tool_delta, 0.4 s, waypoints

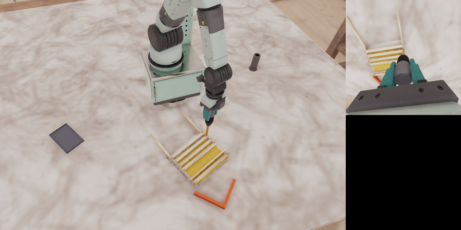R 154 816 654, -1 100 0, 73 0 69, 36. Camera 1010, 0 78 62, 100 0 0

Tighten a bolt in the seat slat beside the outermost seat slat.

R500501502500500500464
